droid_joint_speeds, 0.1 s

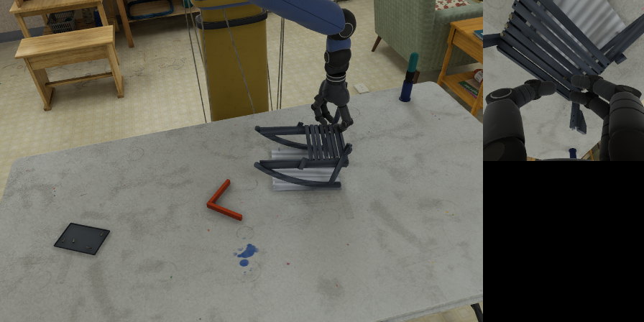R joints 91 -2 -121 89 -59 2 -21, 674 186 159, 1 0 -100, -92 -38 -1, 22, tips 0 -23 159, 15 21 160, -15 22 160. Torso joints 898. Base. Camera 1745 -294 1038, -74 11 -66, 21 98 -7

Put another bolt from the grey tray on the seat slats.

[0.03, 0.14, -0.04, 0.11, 0.04, -0.02, -0.14, 0.86, 0.000, 0.000, 0.000, 0.000, 0.000, 0.000, 0.000, 0.000, 0.000, 0.000, 0.000, 0.000, 0.00]
